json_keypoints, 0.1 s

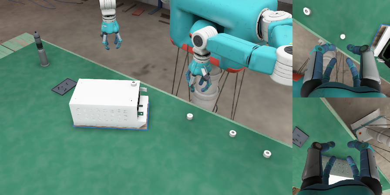R 378 -332 189, -1 0 -100, -27 96 0, 46, tips 0 -29 123, 29 0 123, 0 30 123, -29 0 123. L 325 147 183, 0 -1 -100, 100 10 0, 42, tips 0 28 123, 27 0 123, 0 -28 123, -27 0 123. Base. Camera 1042 612 848, -52 -55 -66, -73 69 0
{"right": {"points": [378.7, -331.8, 309.1, 386.8, -363.4, 189.1, 369.3, -300.1, 189.2], "thumb": [0.0, -29.4, 123.3], "index": [29.2, 0.0, 122.9], "middle": [0.0, 29.8, 123.1], "ring": [-29.4, 0.0, 123.1]}, "left": {"points": [325.1, 148.2, 302.8, 355.5, 150.5, 182.7, 293.9, 144.5, 182.9], "thumb": [0.0, 27.7, 123.5], "index": [27.4, 0.0, 123.4], "middle": [0.0, -27.6, 123.5], "ring": [-27.3, 0.0, 123.5]}, "base": [0.0, 0.0, 0.000]}

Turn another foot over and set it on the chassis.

{"right": {"points": [368.6, -341.0, 309.2, 376.3, -372.4, 189.0, 360.4, -308.4, 189.3], "thumb": [0.0, -29.1, 122.9], "index": [28.7, 0.0, 123.1], "middle": [0.0, 29.1, 123.0], "ring": [-28.9, 0.0, 122.8]}, "left": {"points": [329.3, 141.2, 302.7, 359.7, 142.7, 182.6, 298.1, 138.2, 182.9], "index": [27.3, 0.0, 123.5], "middle": [0.0, -27.5, 123.5], "ring": [-27.2, 0.0, 123.5]}, "base": [0.3, 0.0, 0.000]}
